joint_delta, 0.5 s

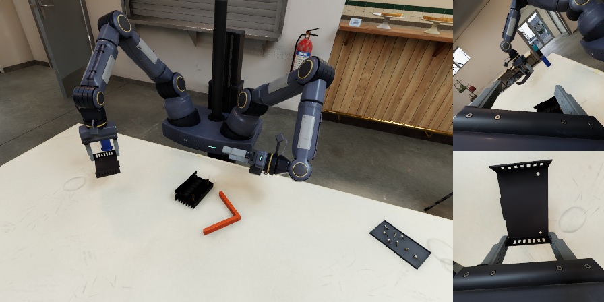R joints 3 33 5 91 -27 59 -31, 504 -235 862, 0 0 -100, 72 -69 0, 74. L joints 40 38 11 95 49 94 -3, 431 218 951, 0 -100 0, -71 0 -71, 98. Torso joints 431. Base. Camera 1065 396 1420, -78 -24 -57, -33 94 6

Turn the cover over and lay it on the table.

R531439536515655519554490 L416501541608572349463500 B500500500
